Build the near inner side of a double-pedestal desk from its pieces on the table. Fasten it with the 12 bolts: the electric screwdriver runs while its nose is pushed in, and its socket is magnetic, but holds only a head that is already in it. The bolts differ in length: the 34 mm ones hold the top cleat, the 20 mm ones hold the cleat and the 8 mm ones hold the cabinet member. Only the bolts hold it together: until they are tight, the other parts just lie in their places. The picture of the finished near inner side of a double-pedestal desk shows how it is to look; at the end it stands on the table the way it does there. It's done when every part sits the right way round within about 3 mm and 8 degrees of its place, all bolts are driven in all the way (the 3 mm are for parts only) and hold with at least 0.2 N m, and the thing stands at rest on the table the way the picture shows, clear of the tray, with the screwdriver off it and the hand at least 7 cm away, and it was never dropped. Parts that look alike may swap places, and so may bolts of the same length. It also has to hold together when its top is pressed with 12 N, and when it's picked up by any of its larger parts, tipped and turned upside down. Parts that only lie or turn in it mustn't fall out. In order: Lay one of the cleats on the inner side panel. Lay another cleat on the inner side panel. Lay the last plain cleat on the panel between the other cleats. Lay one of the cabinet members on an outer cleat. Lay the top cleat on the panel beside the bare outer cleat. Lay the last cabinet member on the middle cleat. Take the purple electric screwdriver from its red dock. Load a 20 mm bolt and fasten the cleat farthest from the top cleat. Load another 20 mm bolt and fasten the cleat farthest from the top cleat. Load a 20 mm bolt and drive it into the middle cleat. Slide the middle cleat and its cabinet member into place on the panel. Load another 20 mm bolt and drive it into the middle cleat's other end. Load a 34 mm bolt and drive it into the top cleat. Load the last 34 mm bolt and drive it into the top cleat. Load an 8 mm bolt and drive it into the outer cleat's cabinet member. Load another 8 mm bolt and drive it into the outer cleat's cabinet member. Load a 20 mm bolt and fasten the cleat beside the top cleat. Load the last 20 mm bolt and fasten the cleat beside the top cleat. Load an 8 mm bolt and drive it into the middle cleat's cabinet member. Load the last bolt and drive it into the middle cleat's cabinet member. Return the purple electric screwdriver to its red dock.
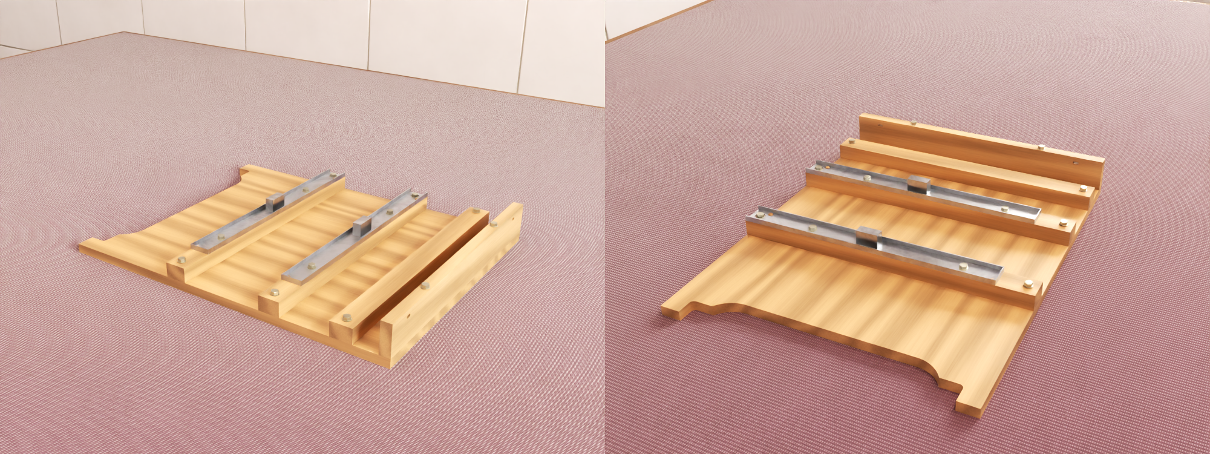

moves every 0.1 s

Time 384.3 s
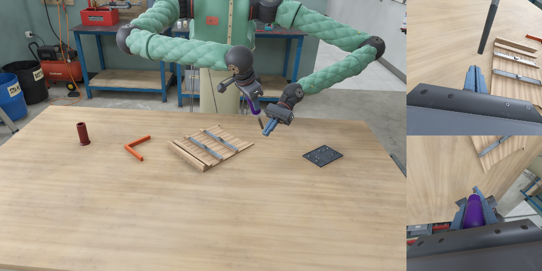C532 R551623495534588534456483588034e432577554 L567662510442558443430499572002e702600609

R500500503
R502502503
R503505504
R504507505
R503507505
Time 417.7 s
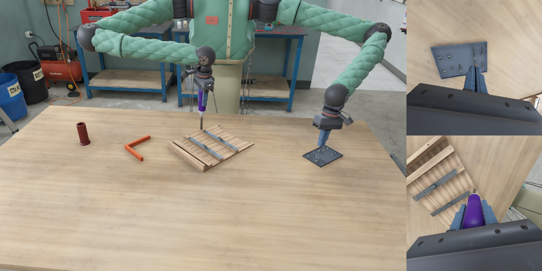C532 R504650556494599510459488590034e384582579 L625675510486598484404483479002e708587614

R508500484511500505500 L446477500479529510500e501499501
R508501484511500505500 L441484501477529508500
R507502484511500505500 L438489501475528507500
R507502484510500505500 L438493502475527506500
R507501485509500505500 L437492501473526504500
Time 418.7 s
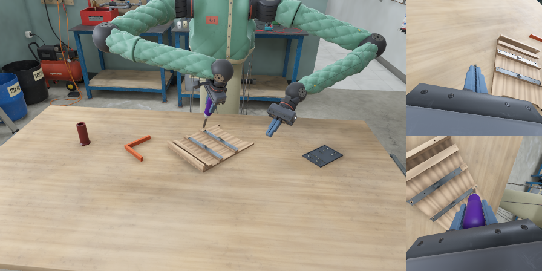C532 R511648540481589540462455581034e406578565 L571663510444562445427495568002e703598610

R520474474500502493500 L486495502492505500500
R526472467499502490500 L493495501
R529474464499502488500 L497498501
R533475461498503486500
R534476460498504485500
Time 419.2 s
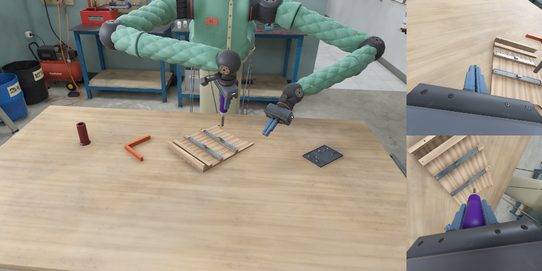C532 R527634520502592539458465584034e414575560 L567663510442558443430500572002e702601609

R535476459498503485500e529505489
R535475459498503485500 Le497498496
R535474459497503485500
R531478465497503486500
R526486472498503488500
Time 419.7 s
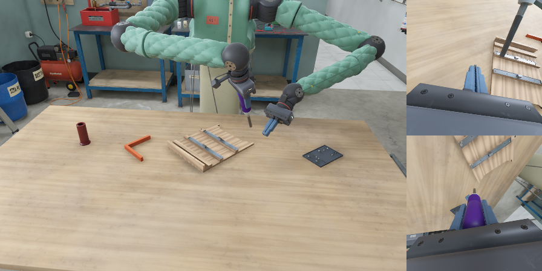C532 R544623501525590536455478587034e427575556 L567663510442558443430500572002e702600609

R521491480498502491500
R513496488499501495500
R508499496499501497500
R503501500
hold
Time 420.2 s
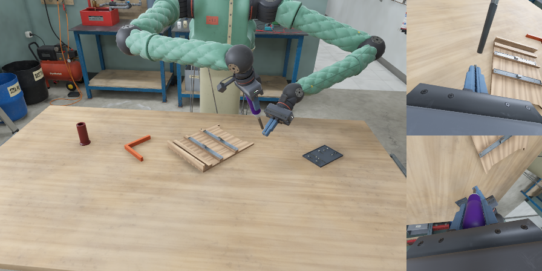C532 R551623495534588533456483588034e432578555 L567663510442558443430500572002e702600609

hold
hold
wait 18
R500498502
R501500503
R502503504
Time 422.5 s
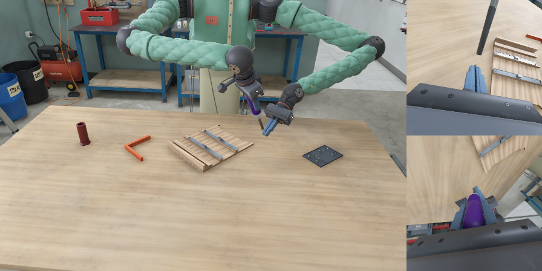C532 R551623495534588533456483588034e432578555 L567663510442558443430500572002e702600609

R503506505
R503507506
R503507506
R502505504
R502504504 L499498502
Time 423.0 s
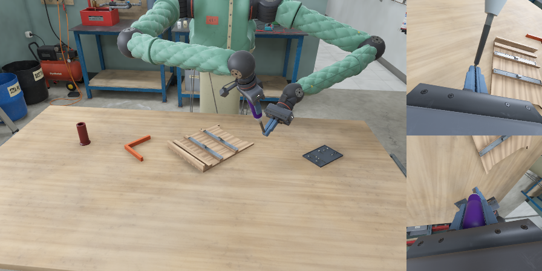C532 R553628497534588533456483588034e432581555 L567663510442558443430500572002e702600609

R501503504
R501502504
R501502503 L499497501499500500500
R502504504
R502504504
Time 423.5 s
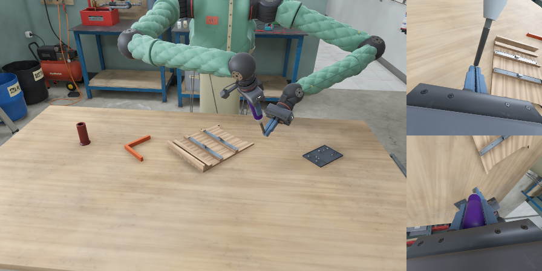C532 R554629498534588533456483588034e433582555 L567663510442559443430500572002e702600609

hold
hold
hold
R500500502
R499499502
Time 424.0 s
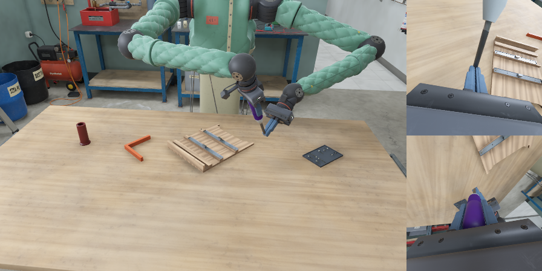C532 R554630498534588534456483588034e433582555 L567663510442558443430500572001e702600609

R499497501
R498496501
R499496501
R499497501
hold
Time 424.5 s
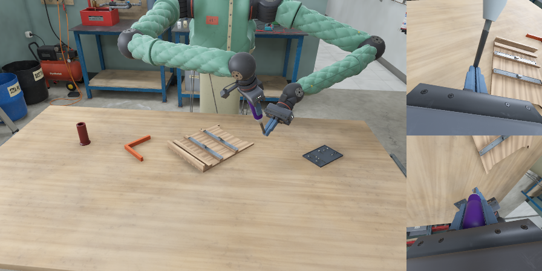C532 R554629498534588534456483588034e433581555 L567663510442558443430500572001e702600609

hold
hold
hold
hold
hold
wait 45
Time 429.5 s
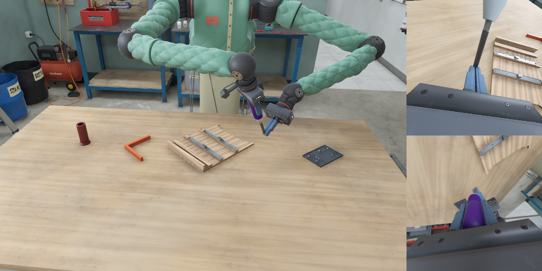C532 R554629498534588534456483588034e433582555 L567663510442558443430500572001e702600609

L498499501500500500515
L498499501500500500510
R499497501
hold
hold
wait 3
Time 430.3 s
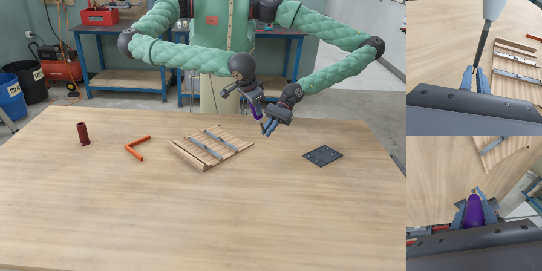C532 R554629498534588533456483588034e433581555 L567663510442558443430500572011e702600609

L501497503
L503494505
R497497502 L506492507501499501500
R494496502499500501500 L509490510502498502500
R486497502496500504500 L513491511506494504500
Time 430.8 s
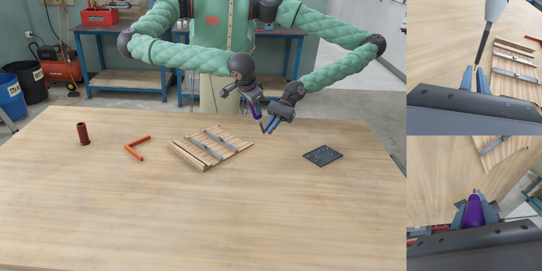C532 R553629498533588533456484588034e432581555 L570660512442558443429498571011e704598612

R476500503493500507500 L517493511512489506500
R464504506490500511500 L519497509519484510500
R454508508486499515500 L521500505525478514500
R451509508484500516500 L522505503529472516500
R455511509486500515500 L521507502530469517500
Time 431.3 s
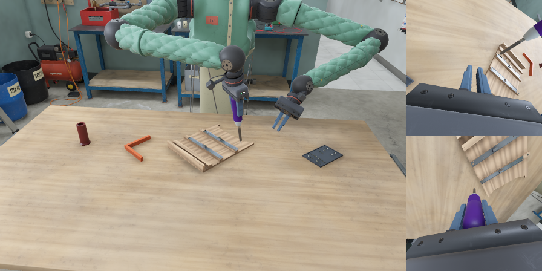C532 R534633500513598513458494591034e418572559 L580660516448567447415462536011e708594618

R463512508489500512500 L522507501530467517500
R473512506492500509500 L523506501529466516500
R483511504495500506500 L523505501529464515500
R492509502 L522505501528464514500
R496506501 L522505501527463513500
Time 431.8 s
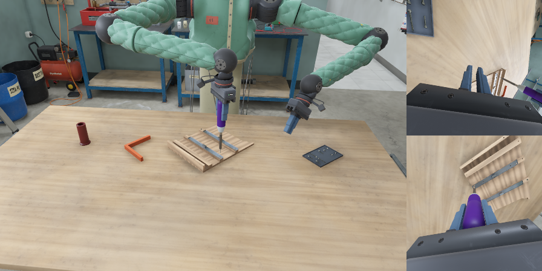C532 R522640502498600500458500591034e411569561 L593664516457579456433440456011e710594621

R498503501 L523504502526461512500
R499500501 L523504502525459510500
L523504502525458510500e498501495
L523504501523458509500
R499498501499500500500 L524504501522458508500
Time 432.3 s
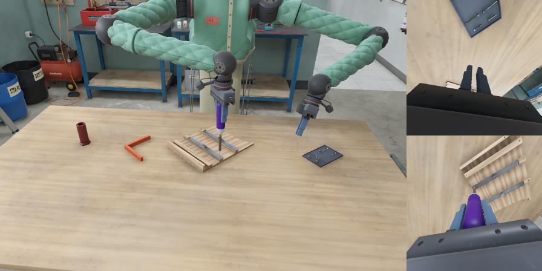C532 R522642502498600500459499591034e411570561 L605667516469589468498466406011e710593622

L524504502521457506500
L523504502519456505500
R499497502 L523505502518455504500
L522505502517455503500
L522506502516454502500e495505491
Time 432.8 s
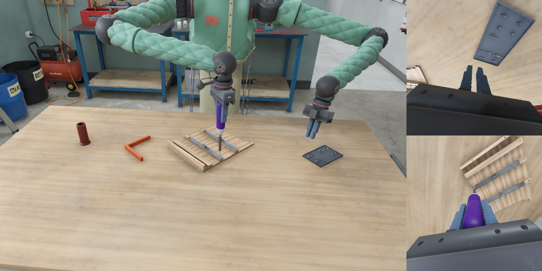C532 R522642502498600499459500591034e411570562 L618670517482596481571499430011e710594622

L521508502515454501500
L520510502513452500500
L518512502512453498500
L517513502511455497500
L516514502509458497500
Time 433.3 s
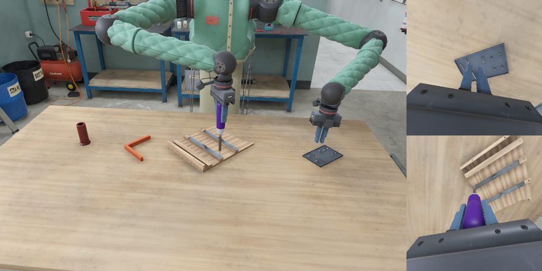C532 R522642502498600499459500591034e411570562 L628677517494600494600506507011e708597619

L512514502507465497500
L508514502505474497500e492510489
L505514501503483498500
L503511501501491499500
L501509502
